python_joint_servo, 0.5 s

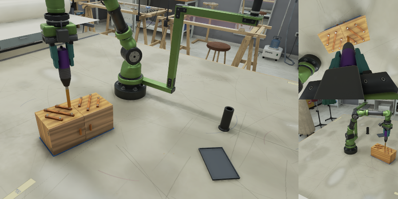R joints 34 20 50 78 -48 106 -84, 419 22 1060, 1 2 -100, 90 -43 0, 37. Camera 879 607 1348, -75 -42 -51, -52 85 6
arm.servo_j([0.589, 0.356, 0.867, 1.364, -0.846, 1.858, -1.467])
arm.gripper.move(0.037)

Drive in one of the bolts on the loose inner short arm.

arm.servo_j([0.584, 0.353, 0.864, 1.343, -0.856, 1.884, -1.483])
arm.gripper.move(0.027)
